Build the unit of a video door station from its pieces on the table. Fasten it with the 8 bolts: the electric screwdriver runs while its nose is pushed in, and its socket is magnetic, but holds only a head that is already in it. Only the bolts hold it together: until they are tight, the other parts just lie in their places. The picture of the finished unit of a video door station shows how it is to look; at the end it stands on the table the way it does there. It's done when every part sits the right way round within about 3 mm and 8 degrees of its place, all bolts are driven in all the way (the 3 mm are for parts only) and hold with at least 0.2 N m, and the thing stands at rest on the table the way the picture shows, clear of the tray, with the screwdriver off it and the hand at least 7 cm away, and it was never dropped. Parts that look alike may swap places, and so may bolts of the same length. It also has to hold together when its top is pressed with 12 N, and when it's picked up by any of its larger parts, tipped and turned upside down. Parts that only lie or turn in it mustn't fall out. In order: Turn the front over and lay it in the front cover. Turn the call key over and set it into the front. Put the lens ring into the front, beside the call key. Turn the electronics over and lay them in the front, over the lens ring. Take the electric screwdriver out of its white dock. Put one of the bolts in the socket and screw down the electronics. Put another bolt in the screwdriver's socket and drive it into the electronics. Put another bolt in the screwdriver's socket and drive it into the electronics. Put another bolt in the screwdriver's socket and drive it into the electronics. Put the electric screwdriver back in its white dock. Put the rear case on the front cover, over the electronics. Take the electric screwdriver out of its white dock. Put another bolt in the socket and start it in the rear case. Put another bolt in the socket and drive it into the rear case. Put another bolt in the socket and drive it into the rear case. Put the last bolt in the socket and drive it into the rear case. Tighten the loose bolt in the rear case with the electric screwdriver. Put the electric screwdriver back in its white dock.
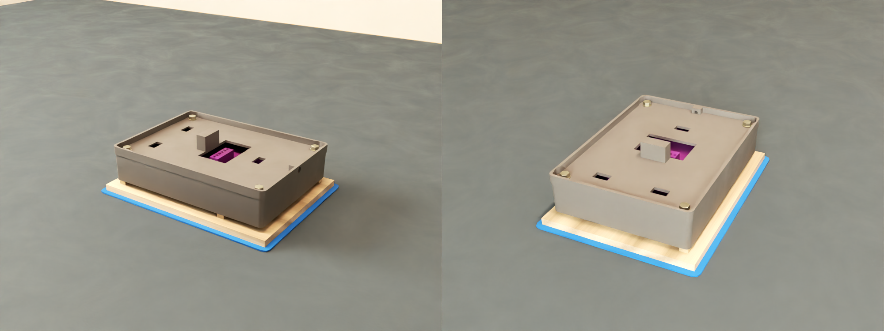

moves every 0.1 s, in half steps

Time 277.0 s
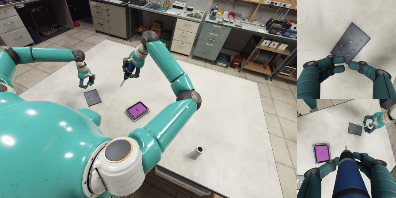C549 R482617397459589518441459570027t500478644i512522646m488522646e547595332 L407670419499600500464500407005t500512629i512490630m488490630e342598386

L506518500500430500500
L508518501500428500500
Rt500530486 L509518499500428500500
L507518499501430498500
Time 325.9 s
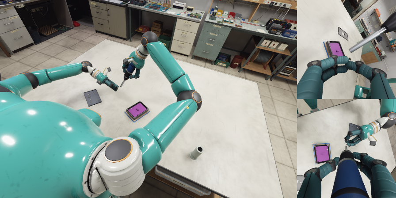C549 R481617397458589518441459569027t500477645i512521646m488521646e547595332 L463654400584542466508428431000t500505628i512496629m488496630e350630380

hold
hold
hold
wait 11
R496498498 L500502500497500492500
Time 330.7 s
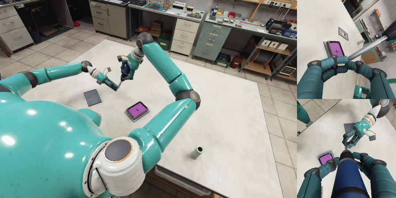C549 R478618395460590519473469591027t500477645i512521646m488521646e546596332 L463654400584543466509428431000t500505628i512496630m488496630e350628380

R501498498470568514500 Li500502499
R498496499470568514500
R498498499470568514500
R498498499471566512500
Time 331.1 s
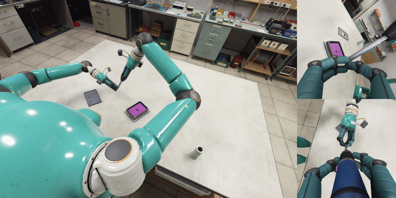C549 R477618395460590519524490597027t500477645i512521646m488521646e546595332 L463654400584543466508428431000t500505628i512496630m488496630e350628380

R498500499479546509500 L503502499
R498500499492518503500
R500500500508484497500 L500500500t500498499
R500498500521450491500
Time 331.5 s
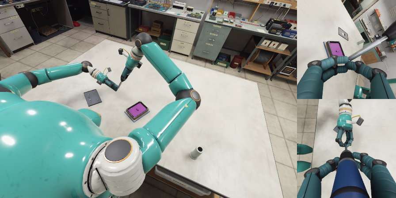C549 R477618395461590519528491596027t500477645i512521646m488521646e546595332 L463654400584542466508428431000t500505628i512496630m488496630e350629380

R500498500529432488500
R502500501531430489500
R503500499523450492500
R501498498
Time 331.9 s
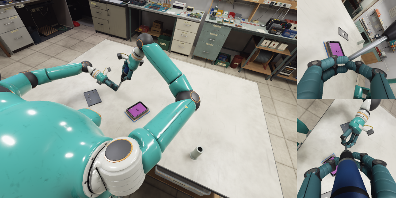C549 R478619395459589519485473595027t500477645i512521646m488521646e546597332 L463654400584542466508428431000t500505628i512496630m488496630e350629380

R500496500
R500494500
R501494498500500500500
hold
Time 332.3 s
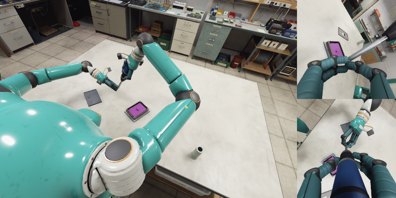C549 R478618394459589519485473595027t500477645i512521646m488521646e546596332 L463654400584542466508428431000t500505628i512496630m488496630e350628380

R503494499
hold
hold
hold
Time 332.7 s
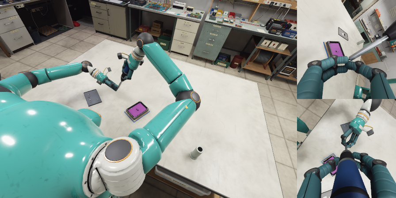C549 R478618394459589519485473595027t500477645i512521646m488521646e546596332 L463654400584542466508428431000t500505628i512496630m488496630e350628381

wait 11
Rt500531485
hold
hold
hold
hold
hold
hold
hold
hold
Lt500500499i500500499m500500499
Lt500504500i500496500m500496500
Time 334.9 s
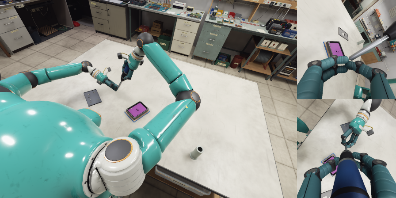C549 R478618394459589519485473595027t500477645i512521646m488521646e546596332 L463654400584543466508428431000t500505628i512496630m488496630e350628381

Lt500507501i500493501m500493501
Lt500507501i500492501m500492501
Li500495501m500495501
hold
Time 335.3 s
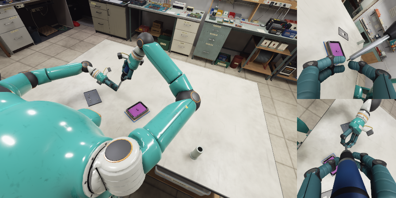C549 R478618394459589519485473595027t500477645i512521646m488521646e546596332 L463654400584543466508428431007t500513629i512489631m488488630e350628380

hold
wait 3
R503496497 L497498501
R510492496501500498500 L490494502
R522496494500498496500e511488489 L480490507502502501500
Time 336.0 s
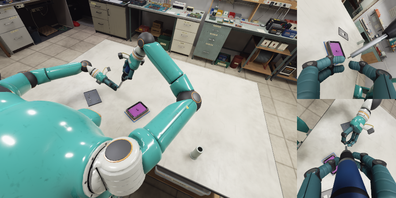C549 R479617394460590519485473595027t500477644i512521646m488521646e547596331 L461653400584543466508428431008t500513629i512488631m488488631e349628380

R536506491498496490500 L471488512504502500500
R551524491496494483500 L466488514513506499500
R562540491494490478500 L463492517524512499500
R567554491492488473500 L465498516538520498500
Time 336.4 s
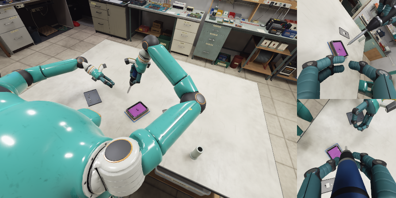C549 R491624392472595514476479595027t500477644i512521646m488521646e550595329 L454651404582547467503438421008t500513629i512488631m488488631e346625380

R569564490490486468500 L468508515548526499500t500499500
R566568493489486469500 L470512514555532497500
R562564496490488472500 L472514514559536499500
R550558495492490477500 L474514515557540498500
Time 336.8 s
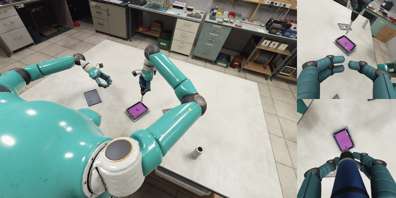C549 R506639390492600504464493593027t500477644i512521646m488521646e551597327 L447654407575559469480476405007t500512629i512488631m488488631e344623380

R536550496494492482500 L474512515556542500500i500501500m500501500
R521540496498494490500 L474514515556542500500
R510530498500498496500 L475514513554544501500
R503522499 L473514513551548502500e499484508
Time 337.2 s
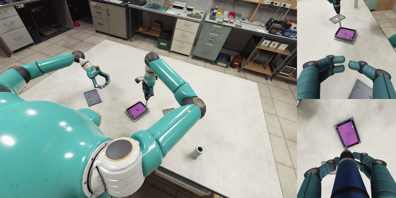C549 R510648390499600502461498592027t500477644i512521646m488521646e551600326 L441657410565571473449514415006t500512629i512489631m488489631e344621381

R498512499 L473516513551550502500
R498504499 L475516513549550503500
R500498500 L473514513546552504500
L472514514546554504500
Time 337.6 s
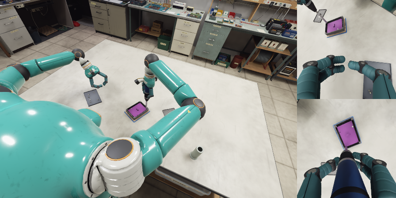C549 R510649390499600502461497592027t500477644i512521646m488521646e552601326 L435661413554581478422538450006t500512629i512489631m488489631e344619382

L474516515543556505500
L475516513541558506500
L475514513538558507500
L475516513536560507500
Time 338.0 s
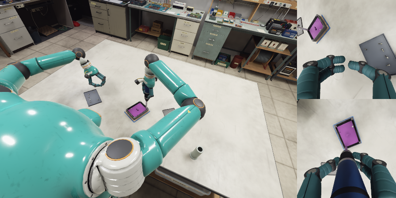C549 R510649390499600502461497592027t500477644i512521646m488521646e552601326 L429665417541590483409542501006t500512629i512489631m488489631e344617383

L475516513534560508500
L475516513533562509500
L475516513530564511500e505482509
L475514513528564512500
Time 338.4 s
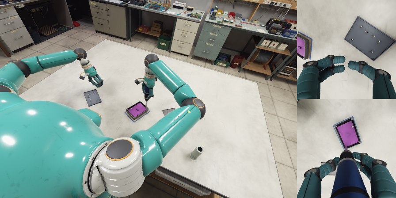C549 R510649390499600502461497592027t500477644i512521646m488521646e552601326 L424668420528595488420530551006t500512629i512489631m488489631e345615384

L472514514525564513500
L473516513522564514500
L475516513520566515500
L477516514517566516500
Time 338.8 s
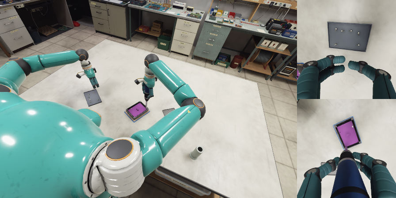C549 R510649390499600502461497592027t500477644i512521646m488521646e552601326 L417672423513599494453512587006t500512629i512489631m488489631e347612386

L477516514515566515500
L476520512512558514500
L479524509510546513500
L487528505507532509500
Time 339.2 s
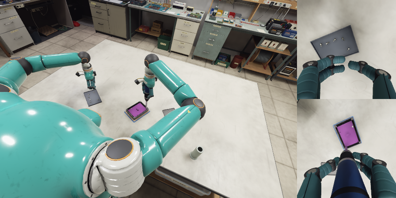C549 R510649390499600502461497592027t500477644i512521646m488521646e552601326 L412677425502600499490501599006t500512629i512489631m488489631e348612386

L494530504502520505500
L497528503501510503500
L500520500
L500510500
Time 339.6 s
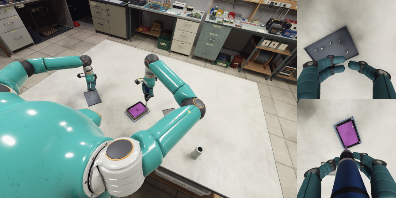C549 R510649390499600502461497592027t500477644i512521646m488521646e552601326 L412682426500600500497500600006t500512629i512489631m488489631e349614386

hold
hold
hold
hold
hold
hold
hold
hold
hold
hold
hold
hold
hold
hold
hold
hold
hold
hold
hold
hold
hold
hold
hold
hold
hold
hold
Ri500475490
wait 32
L500508500
R498498499 L499516497500498500500
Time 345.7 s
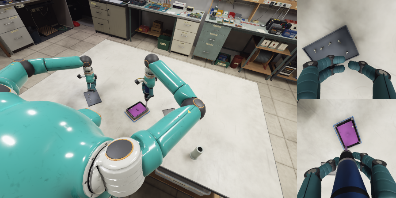C549 R510649390499600502461497592027t500477644i512521646m488521646e552601326 L412683426500600500496500600006t500512629i512489631m488489631e349614386

L499530497
L498540499500496500500
L498540499
L498534499
